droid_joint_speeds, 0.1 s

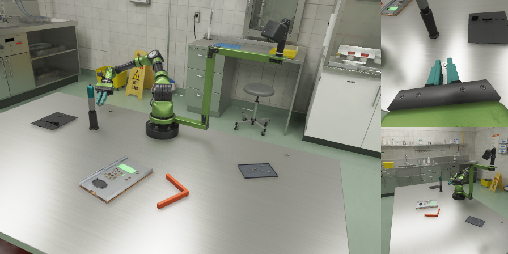R joints -31 -70 -120 82 -35 95 38, -34 -409 66, 79 23 -56, 27 -96 0, 16. Camera 1200 601 703, -84 -31 -44, -38 92 7

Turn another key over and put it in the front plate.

[0.66, 0.44, 0.20, 0.86, 0.17, -0.16, 0.01, 0.86]
